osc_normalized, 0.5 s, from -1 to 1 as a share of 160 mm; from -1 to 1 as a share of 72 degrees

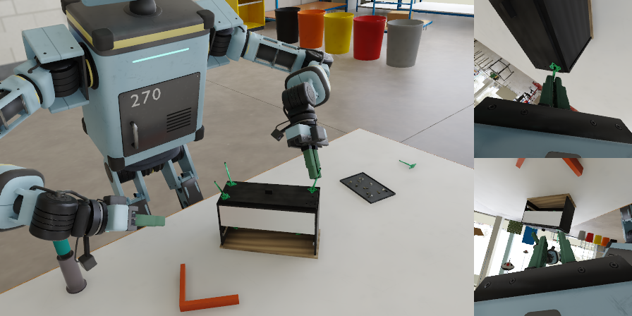R 466 -235 204, 1 86 -50, -88 -23 -42, 22. L 547 170 186, 61 -34 -72, 0 91 -42, 4. Base. Camera 1137 -484 716, -72 51 -48, 61 79 -7

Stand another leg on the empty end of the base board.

[0.000, 0.000, 0.000, 0.000, 0.000, 0.000, 0.60, 0.000, 0.003, 0.003, 0.000, 0.000, 0.000, 0.60, 0.000, 0.000, 0.000]
